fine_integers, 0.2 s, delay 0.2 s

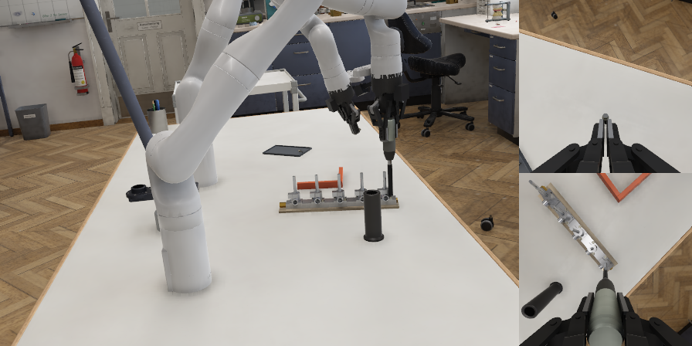R 569 -28 206, 0 0 -100, 77 64 0, 32. L 555 379 117, 29 10 -95, 31 -95 -1, 3. Camera 217 -1520 623, 1 95 -31, 99 -4 -10
56950,-2806,20585,13314,28434,-64,3191,55493,37905,11726,-30079,-4841,-4808,260

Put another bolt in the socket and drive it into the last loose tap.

56966,-2879,24139,13311,28428,-56,2211,55424,33706,12607,-30976,2216,-6201,0
